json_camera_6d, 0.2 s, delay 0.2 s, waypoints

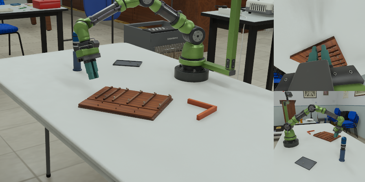R -189 -65 1758, 23 97 10, 68 -23 70, 14. Camera 598, 2 -94 -33
{"arm": {"position": [-0.189, -0.065, 1.758], "rotation": [-0.699, 0.094, 0.709, 0.678, -0.228, 0.699], "gripper": 0.014}}

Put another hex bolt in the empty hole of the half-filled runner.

{"arm": {"position": [-0.200, -0.084, 1.806], "rotation": [-0.669, -0.016, 0.743, 0.728, -0.216, 0.651], "gripper": 0.016}}
